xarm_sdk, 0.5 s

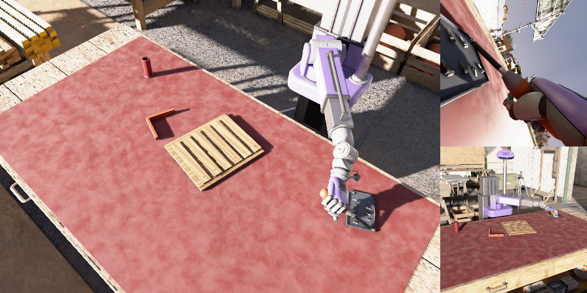R 731 420 29, 65 -12 -75, 63 63 44, 0, tips 36 65 102, 19 31 74, 5 29 74, -8 26 69, -20 27 70. Base. Camera 1391 503 1092, -48 -41 -77, -64 77 0
arm.set_servo_cartesian([731.1, 419.9, 29.1, 149.5, 28.9, 119.1])
arm.set_gripper_position(0)
arm.move_thumb(36.4, 65.4, 101.9)
arm.move_index(19.1, 31.5, 73.5)
arm.move_middle(5.5, 28.7, 74.1)
arm.move_ring(-8.2, 25.6, 69.5)
arm.move_little(-20.1, 27.1, 70.0)
base.move(0.0, 0.0, 0.0)

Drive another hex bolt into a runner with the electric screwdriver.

arm.set_servo_cartesian([734.8, 422.5, 37.2, 142.9, 30.7, 118.5])
arm.move_thumb(34.4, 72.2, 97.8)
arm.move_index(20.1, 30.4, 60.4)
arm.move_middle(5.5, 28.6, 72.8)
arm.move_ring(-8.6, 28.5, 51.6)
arm.move_little(-17.1, 27.1, 51.0)
base.move(0.1, 0.1, 0.0)
